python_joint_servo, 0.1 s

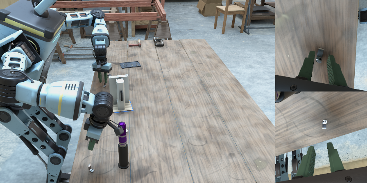R joints 140 79 -130 84 -75 92 12, 383 -561 143, -28 16 -95, -20 -97 -10, 25. L joints 114 41 -117 126 -108 68 -21, 367 171 45, 1 0 -100, -94 33 -1, 26. Torso joints 421. Base. Camera 533 -1383 831, 3 87 -49, 100 -4 -1
right.servo_j([2.448, 1.384, -2.264, 1.463, -1.300, 1.607, 0.206])
right.gripper.move(0.025)
left.servo_j([1.996, 0.723, -2.049, 2.194, -1.887, 1.187, -0.372])
left.gripper.move(0.026)
torso.move(0.421)
base.move(0.000, 0.000, 0.000)

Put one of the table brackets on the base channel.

right.servo_j([2.351, 1.380, -2.291, 1.460, -1.289, 1.486, 0.365])
left.servo_j([2.005, 0.727, -2.044, 2.201, -1.881, 1.194, -0.371])
torso.move(0.418)
